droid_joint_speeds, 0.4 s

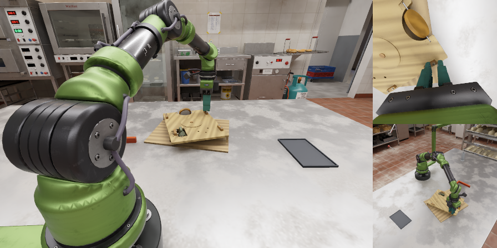R joints 15 59 -18 52 -8 84 48, 532 -230 59, 0 -1 -100, 97 -22 0, 18. Camera -174 -122 314, 90 -2 -43, -3 -100 -1

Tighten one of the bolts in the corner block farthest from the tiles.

[0.09, -0.01, 0.21, -0.02, -0.17, -0.03, -0.92, 0.84]
